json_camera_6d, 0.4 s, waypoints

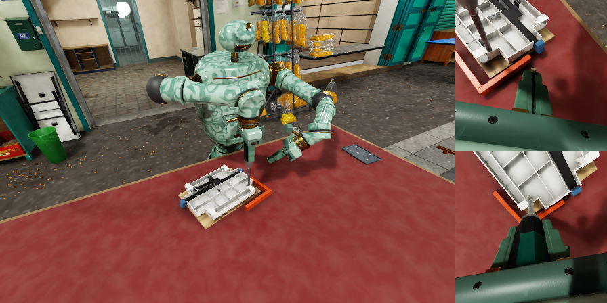R 76 13 726, 6 83 56, -25 -53 81, 33. L 175 32 832, -74 50 44, 19 -47 86, 2. Base. Camera 598, -5 -83 -55
{"right": {"position": [0.076, 0.013, 0.726], "rotation": [-0.967, 0.184, -0.174, -0.246, -0.527, 0.813], "gripper": 0.033}, "left": {"position": [0.175, 0.032, 0.832], "rotation": [-0.639, -0.727, -0.251, 0.191, -0.466, 0.864], "gripper": 0.002}, "base": [0.000, 0.000, 0.000]}

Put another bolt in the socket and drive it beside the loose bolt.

{"right": {"position": [0.076, 0.016, 0.728], "rotation": [-0.968, 0.181, -0.175, -0.245, -0.529, 0.812], "gripper": 0.000}, "left": {"position": [0.100, 0.050, 0.818], "rotation": [-0.544, -0.728, -0.418, 0.097, -0.550, 0.830], "gripper": 0.000}, "base": [0.000, 0.000, 0.000]}
